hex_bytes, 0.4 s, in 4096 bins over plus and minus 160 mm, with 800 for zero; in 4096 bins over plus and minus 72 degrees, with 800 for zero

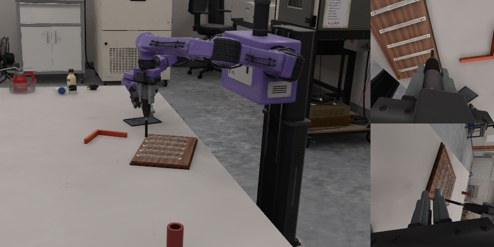R -127 589 2065, 47 49 -73, 40 -86 -32, 11. L -129 482 1866, 0 100 0, -85 0 53, 32. Base. Camera 667, 1 29 96, 100 -4 0

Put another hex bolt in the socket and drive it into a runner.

8B676B7308FD8CB3CBE318017F8806800800800C46800800800
